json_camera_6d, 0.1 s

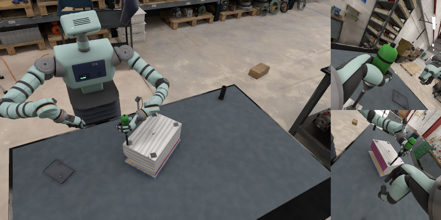R -438 87 1117, -15 56 81, 99 6 15, 4, tips 15 27 90, 15 52 91, 6 36 62. L -237 83 1115, -98 21 8, -10 -72 68, 0, tips 12 -34 103, 17 -39 104, 4 -37 101. Base. Camera 1151, 5 -72 -69
{"right": {"position": [-0.438, 0.087, 1.117], "rotation": [-0.032, -0.826, 0.562, 0.988, 0.060, 0.145], "gripper": 0.004, "thumb": [0.015, 0.027, 0.090], "index": [0.015, 0.052, 0.091], "middle": [0.006, 0.036, 0.062]}, "left": {"position": [-0.237, 0.083, 1.115], "rotation": [-0.199, -0.658, -0.726, -0.096, -0.724, 0.683], "gripper": 0.000, "thumb": [0.012, -0.034, 0.103], "index": [0.017, -0.039, 0.104], "middle": [0.004, -0.037, 0.101]}, "base": [0.000, 0.000, 0.000]}

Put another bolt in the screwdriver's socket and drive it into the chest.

{"right": {"position": [-0.437, 0.087, 1.117], "rotation": [-0.032, -0.826, 0.562, 0.988, 0.060, 0.145], "gripper": 0.004, "thumb": [0.015, 0.028, 0.090], "index": [0.015, 0.052, 0.091], "middle": [0.005, 0.037, 0.062]}, "left": {"position": [-0.235, 0.078, 1.110], "rotation": [-0.194, -0.660, -0.726, -0.096, -0.723, 0.684], "gripper": 0.000, "thumb": [0.018, -0.053, 0.095], "index": [0.015, -0.020, 0.092], "middle": [0.004, -0.036, 0.101]}, "base": [0.000, 0.000, 0.000]}
